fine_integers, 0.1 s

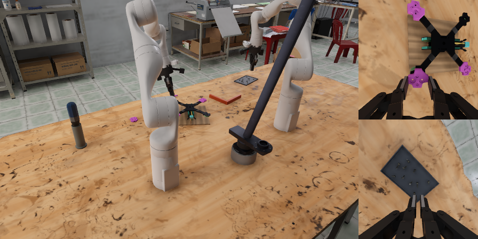R 563 -636 849, 0 1 -100, 84 -55 0, 7. L 513 19 850, -33 -8 -94, -82 51 25, 41. Camera -542 664 1433, 72 -47 -52, -55 -84 0
56293,-63554,84874,-27613,-14876,-51,726,51291,1910,85027,13944,-24279,-1374,4067

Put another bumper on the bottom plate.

56296,-63551,84877,-27612,-14876,-52,863,51297,1921,84724,13894,-24221,-1316,3073
